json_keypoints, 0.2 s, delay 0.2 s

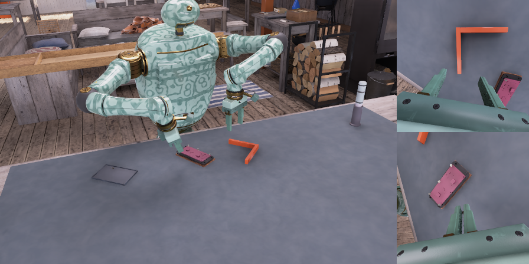R 516 -218 854, -13 35 -93, 95 -23 -22, 6. L 485 53 864, -1 0 -100, 34 -94 0, 68. Base. Camera 1531 -667 1503, -78 41 -47, 49 87 -5
{"right": {"points": [531.3, -260.9, 965.2, 503.8, -215.3, 856.9, 528.5, -221.4, 851.2]}, "left": {"points": [485.5, 52.6, 983.6, 500.0, 11.4, 863.5, 469.8, 94.2, 863.8]}, "base": [0.0, 0.0, 0.000]}

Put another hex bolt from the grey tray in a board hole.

{"right": {"points": [544.8, -268.8, 921.5, 504.1, -185.9, 844.1, 526.1, -183.1, 838.9]}, "left": {"points": [485.5, 52.5, 983.7, 500.0, 11.3, 863.5, 469.8, 94.2, 863.8]}}
